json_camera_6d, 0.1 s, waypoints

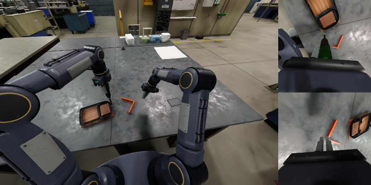R 35 36 747, -43 73 53, -86 -15 -49, 8. L -203 -19 578, 0 69 72, 15 -71 69, 30. Base. Head -9 46. Camera 684, 0 -69 -72
{"right": {"position": [0.035, 0.036, 0.747], "rotation": [0.281, 0.662, -0.695, -0.860, -0.148, -0.488], "gripper": 0.008}, "left": {"position": [-0.203, -0.019, 0.578], "rotation": [-0.988, -0.109, 0.109, 0.154, -0.711, 0.686], "gripper": 0.030}, "base": [0.000, 0.000, 0.000], "head": [-0.159, 0.803]}

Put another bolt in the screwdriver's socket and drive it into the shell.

{"right": {"position": [0.085, 0.036, 0.747], "rotation": [0.511, 0.671, -0.537, -0.757, 0.055, -0.652], "gripper": 0.009}, "left": {"position": [-0.203, -0.020, 0.577], "rotation": [-0.988, -0.108, 0.107, 0.152, -0.704, 0.694], "gripper": 0.000}, "base": [0.000, -0.001, 0.000], "head": [-0.150, 0.803]}
